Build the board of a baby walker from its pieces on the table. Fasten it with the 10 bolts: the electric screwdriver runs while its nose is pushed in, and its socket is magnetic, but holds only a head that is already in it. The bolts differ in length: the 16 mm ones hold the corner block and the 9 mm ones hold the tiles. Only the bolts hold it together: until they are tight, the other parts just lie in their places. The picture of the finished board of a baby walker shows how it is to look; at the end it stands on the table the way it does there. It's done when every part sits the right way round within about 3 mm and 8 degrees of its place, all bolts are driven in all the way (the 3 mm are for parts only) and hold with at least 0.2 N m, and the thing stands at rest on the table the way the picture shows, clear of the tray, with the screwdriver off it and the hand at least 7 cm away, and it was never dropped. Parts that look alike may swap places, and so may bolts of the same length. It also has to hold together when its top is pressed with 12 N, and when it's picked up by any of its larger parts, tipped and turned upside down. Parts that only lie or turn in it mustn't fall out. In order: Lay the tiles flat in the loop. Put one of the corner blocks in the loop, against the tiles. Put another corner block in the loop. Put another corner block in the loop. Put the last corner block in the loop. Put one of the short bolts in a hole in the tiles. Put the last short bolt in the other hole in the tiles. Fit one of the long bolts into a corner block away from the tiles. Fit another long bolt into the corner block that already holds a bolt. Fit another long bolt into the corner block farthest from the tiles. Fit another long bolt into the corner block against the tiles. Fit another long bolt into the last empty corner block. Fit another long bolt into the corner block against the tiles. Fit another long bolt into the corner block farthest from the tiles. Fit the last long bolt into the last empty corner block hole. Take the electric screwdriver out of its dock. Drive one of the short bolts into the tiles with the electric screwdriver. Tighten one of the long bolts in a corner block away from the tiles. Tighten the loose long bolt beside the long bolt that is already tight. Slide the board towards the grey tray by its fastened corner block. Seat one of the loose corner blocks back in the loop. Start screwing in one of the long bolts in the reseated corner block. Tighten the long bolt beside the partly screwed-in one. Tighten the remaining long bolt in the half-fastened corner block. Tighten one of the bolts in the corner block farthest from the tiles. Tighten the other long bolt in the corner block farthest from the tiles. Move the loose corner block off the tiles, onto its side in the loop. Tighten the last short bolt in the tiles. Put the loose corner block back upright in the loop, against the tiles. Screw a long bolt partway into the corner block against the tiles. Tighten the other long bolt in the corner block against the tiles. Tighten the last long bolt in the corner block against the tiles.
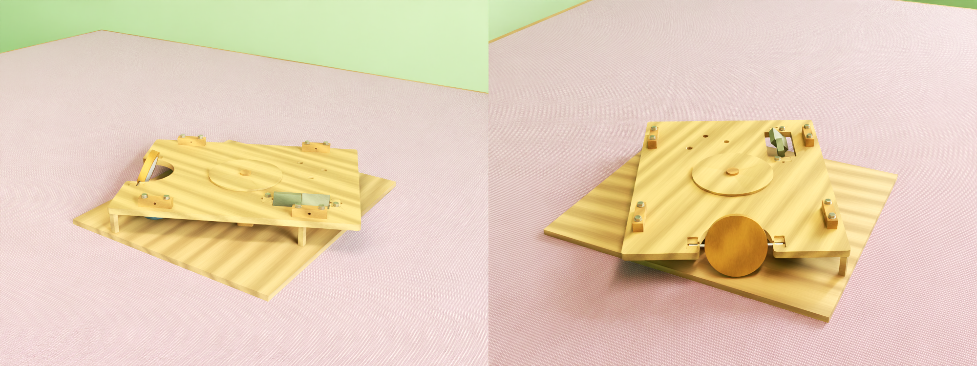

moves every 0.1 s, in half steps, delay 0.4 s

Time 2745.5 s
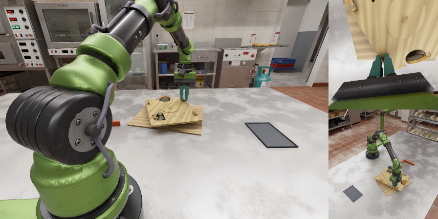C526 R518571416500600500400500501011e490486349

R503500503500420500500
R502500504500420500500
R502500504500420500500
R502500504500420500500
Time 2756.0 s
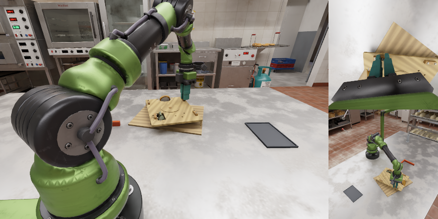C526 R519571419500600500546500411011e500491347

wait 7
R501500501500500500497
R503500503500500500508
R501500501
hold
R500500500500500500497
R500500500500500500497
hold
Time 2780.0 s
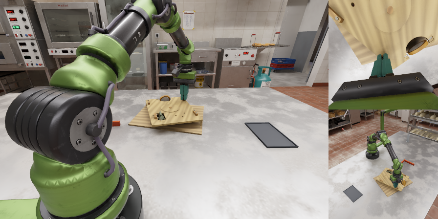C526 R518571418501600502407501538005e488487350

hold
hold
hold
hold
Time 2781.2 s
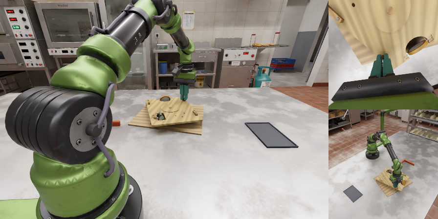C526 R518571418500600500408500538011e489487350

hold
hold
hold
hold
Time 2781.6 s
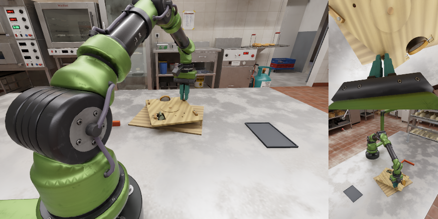C526 R518571418500600500408500538011e489488351

hold
R500500503500494500500
R500500503500486500500
R500500503500476500500
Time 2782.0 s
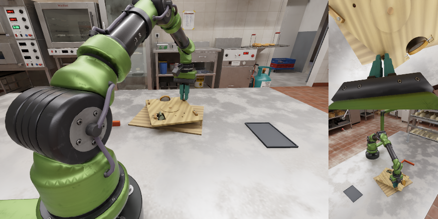C526 R518571418500600500408500538011e489488351

R501500501500468500500
R501500501500466500500
R500500500500466500500
R500502500500466500500
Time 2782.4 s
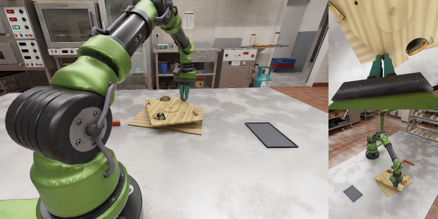C526 R518571418500600500405500532011e489488351

R500502500500466500500
R500502500500466500500
R500500500500464500500
R499500499500464500500
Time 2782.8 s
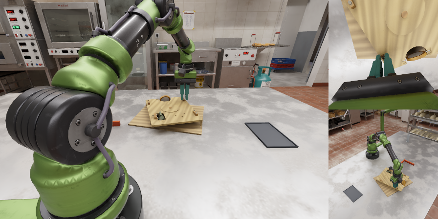C526 R518571419500600500400500507011e490488350

R500500500500466500500
R500500500500466500500
R500500500500466500500
R499500499500466500500
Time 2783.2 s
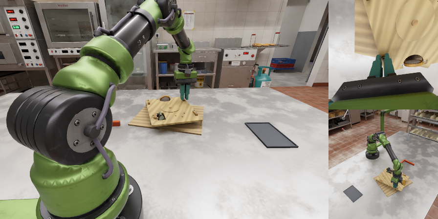C526 R518571419500600500402500481011e491488350

R499500501500466500500
R500500500499466499500
R500500500499468499500
R500500500500474500500
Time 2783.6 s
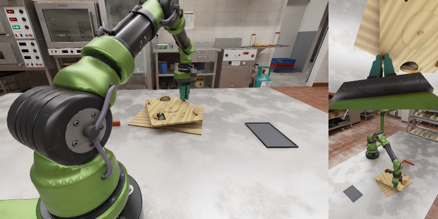C526 R518571419500600500410500457011e493488349

R501500501500480500500
hold
R500502500
hold
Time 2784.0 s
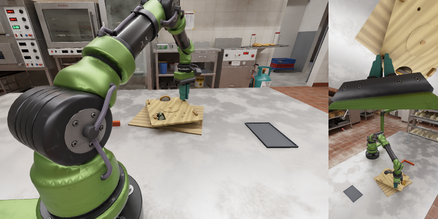C526 R518571419501600500423500436011e493489349

hold
hold
hold
hold
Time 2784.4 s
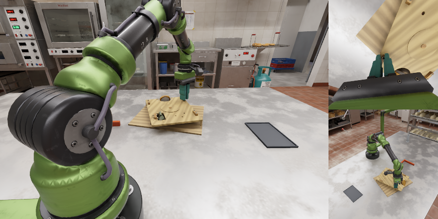C526 R518571419501600500427500431011e494489349

hold
hold
hold
hold
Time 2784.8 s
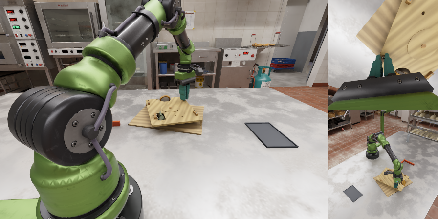C526 R518571419501600500427500431011e494489349

hold
hold
hold
hold
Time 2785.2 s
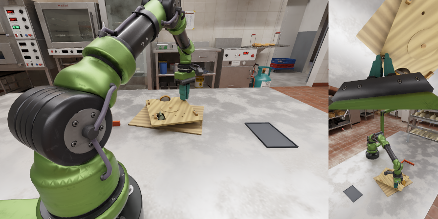C526 R518571419501600500427500431011e494489349

R500498497
hold
R500498497
hold
hold
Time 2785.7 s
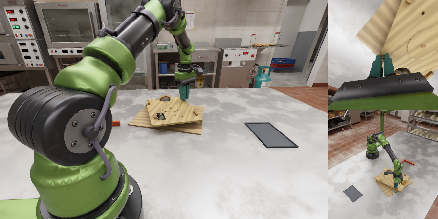C526 R518571419501600500427500431011e494489349

hold
hold
hold
hold
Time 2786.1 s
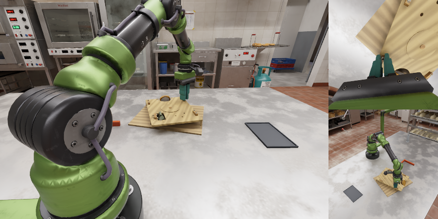C526 R518571418501600500427500432011e494488349

hold
hold
hold
hold
hold
R500500500500500500489
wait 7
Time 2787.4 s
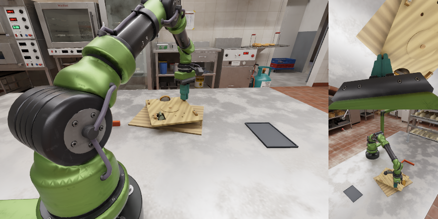C526 R518571418501600500427500431005e494488349

hold
hold
hold
R499502501
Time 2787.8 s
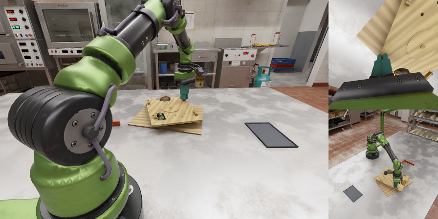C526 R518571418501600500427500431004e494488349

R499504501
R499506501
R497510500
R497514500
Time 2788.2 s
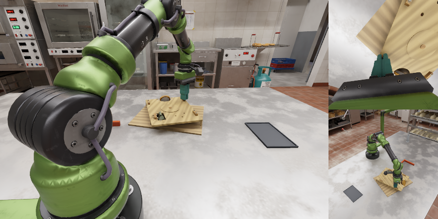C526 R518571418501600500427500431004e494488349

R497516497
R496520496
R497522494
R497524494
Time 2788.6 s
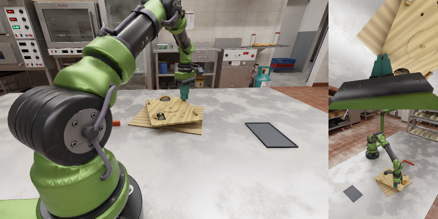C526 R518571418501600500427500431004e494488349

hold
hold
hold
hold
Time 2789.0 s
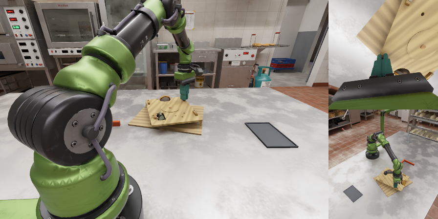C526 R518571418501600500427501431005e494488348

hold
hold
R497526494
R497528494
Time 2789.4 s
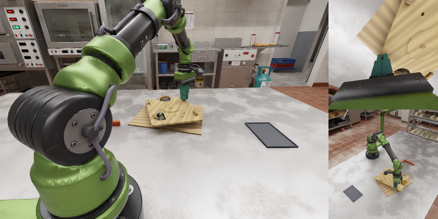C526 R518571418502600501427502431005e494488348

R496530496
R494534495
R494536495
R494538495
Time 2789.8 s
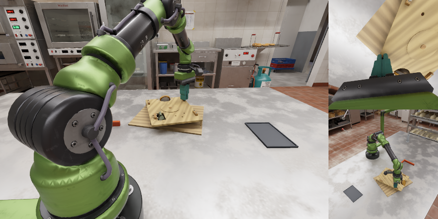C526 R518571418501600501427502431005e494488348

hold
hold
hold
hold
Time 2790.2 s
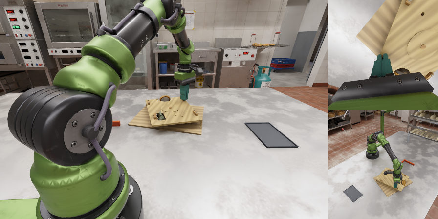C526 R518571418502600501427502432005e494488348

R494538495497504503500
R494536495497514503500
R494536495497524503500
R493536493497528503500
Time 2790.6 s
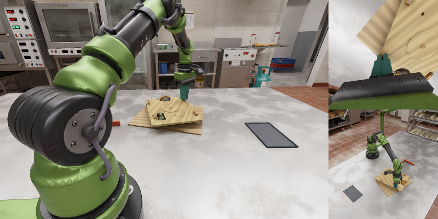C526 R518571418502600501427502432005e494488348

R494536492497530503500
R494536492497530503500
R495536493497530503500
R495536493497530503500
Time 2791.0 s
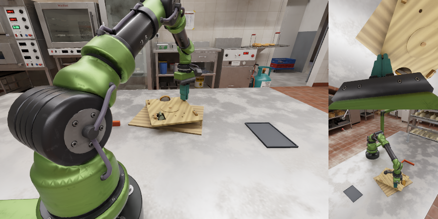C526 R518571418501600501422502438005e493487348

R495536493496530502500
R495538493496530502500
R497538492496530502500
R497538492497530503500
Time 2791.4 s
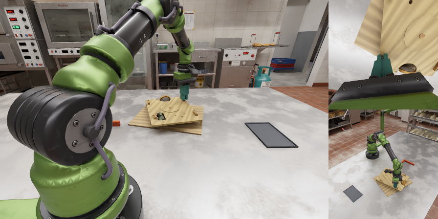C526 R518571418501600502411502455005e492487349

R497536492497530503500
R497536492496530502500
R497536492496530502500
R497536492496530502500
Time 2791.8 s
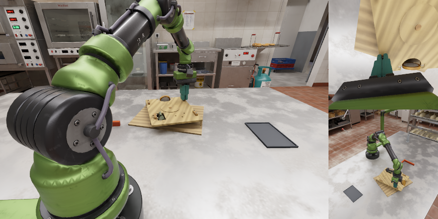C526 R518571418501600502403502475005e491487349

R497536492496530502500
R497538492496530502500
R497538492497530503500
R495538490497530503500
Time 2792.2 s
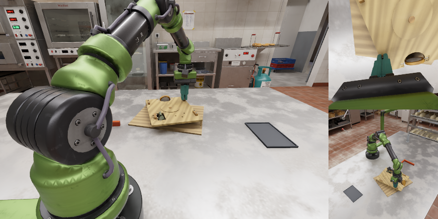C526 R518571418501600502400501496005e490487349

R495536490496530502500
R495536490494532503500
R495536490494528503500
hold
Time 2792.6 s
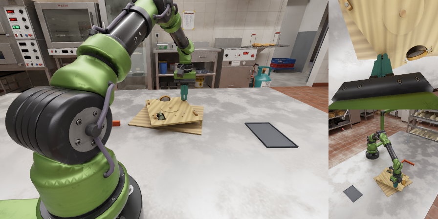C526 R518571418501600502401501517005e489487350

R495536490496506502500
hold
hold
hold
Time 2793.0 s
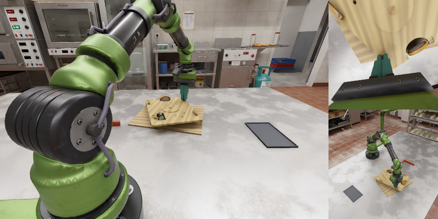C526 R518571418501600502406501534005e488487350

R495534490
R494530492
R495526493
R495520493
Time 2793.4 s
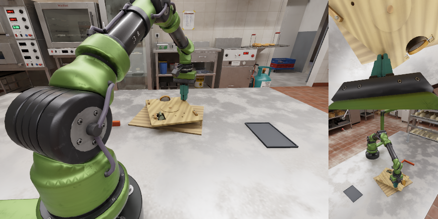C526 R518571418502600502407501538005e488487350

R496516496
R497512497
R496508499
R497504500
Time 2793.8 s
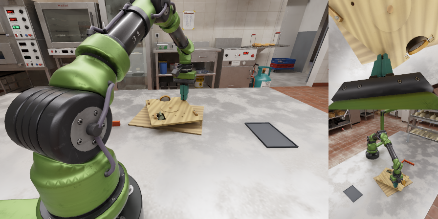C526 R518571418502600502408501538005e488487351

R499502501
hold
hold
hold
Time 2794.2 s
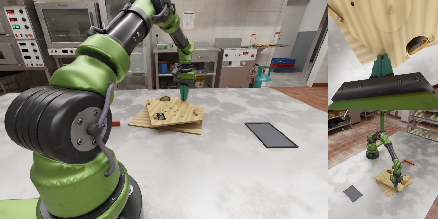C526 R518571418501600501408501538005e488487351

hold
hold
hold
R499502501499500501514
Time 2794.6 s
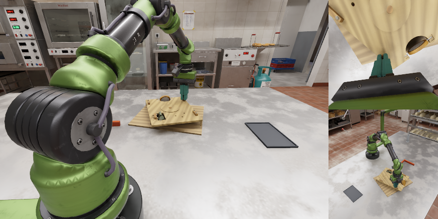C526 R518571418501600500408501538005e488488351

R499502501499500501506
hold
hold
hold
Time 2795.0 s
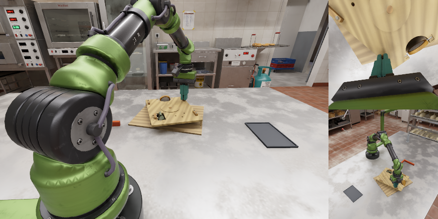C526 R518571418501600500408501538005e488488351

hold
hold
hold
R501500499
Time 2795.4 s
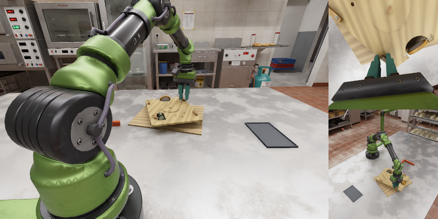C526 R518571419500600500408500538019e488488351

hold
hold
hold
hold
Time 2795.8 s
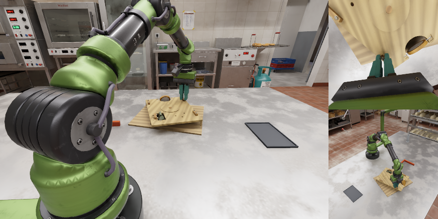C526 R518571419500600500408500538011e488488351

hold
hold
hold
hold
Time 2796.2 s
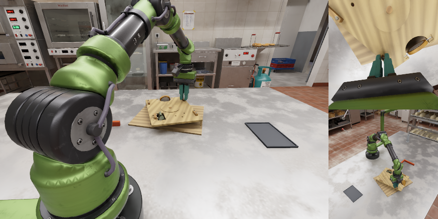C526 R518571419500600500408500538011e488488351

hold
hold
hold
hold
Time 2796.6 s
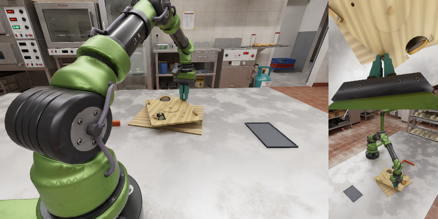C526 R518571419500600500408500538011e488488351

hold
hold
hold
hold
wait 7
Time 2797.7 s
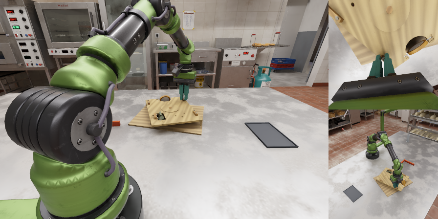C526 R518571419500600500408500538011e488488351

hold
hold
hold
hold
hold
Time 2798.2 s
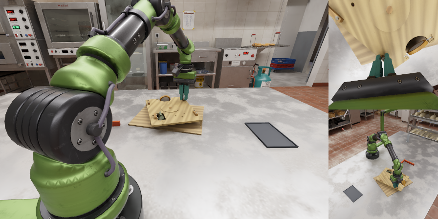C526 R518571419500600500408500538011e488488351

hold
hold
hold
hold
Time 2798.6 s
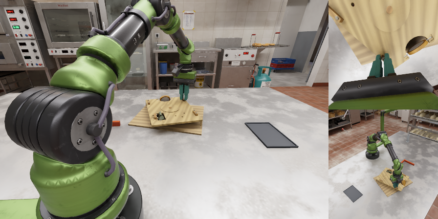C526 R518571419500600500408500538011e488488351

hold
hold
hold
hold
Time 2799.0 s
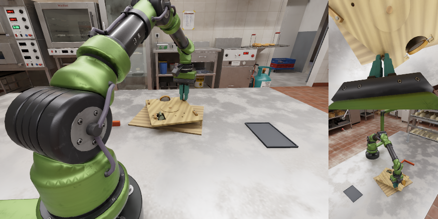C526 R518571419500600500408500538011e488488351

hold
hold
hold
hold
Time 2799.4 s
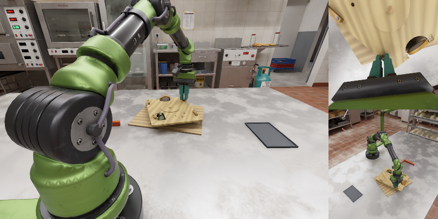C526 R518571419500600500408500538011e488488351

hold
hold
hold
hold
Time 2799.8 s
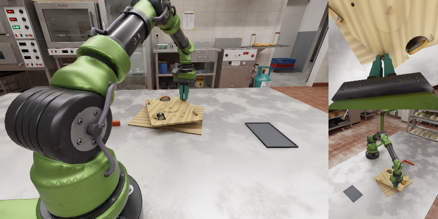C526 R518571419500600500408500538011e488488351

hold
hold
hold
R500496500
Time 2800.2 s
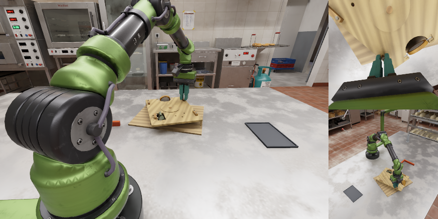C526 R518571419500600500408500538011e488488351

R500490497500500500540
R491480492500496500540
R481470483500492500540
R464466468500486500540e487446464
R451466453500480500540
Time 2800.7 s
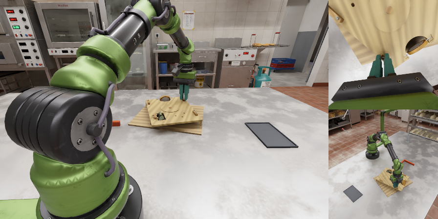C526 R518570418500600500408500538011e488488351

R440472438500474500540
R433480428499470501540
R431490421499470501500
R432498420499470501500
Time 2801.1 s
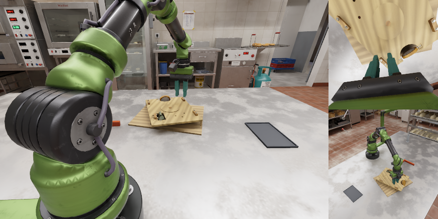C526 R513564413501600500405500531032e486481347

R437506418499468501500
R441512419499468501500
R450520425500472500500
R456528433500476500500
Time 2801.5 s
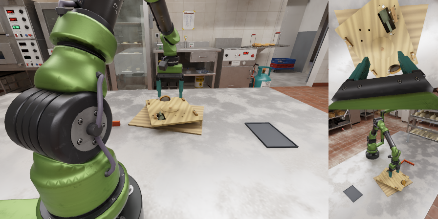C526 R499561398500600500401500510079e480467334

R468526449497482500500
R481520467497488500500
R492512482
hold
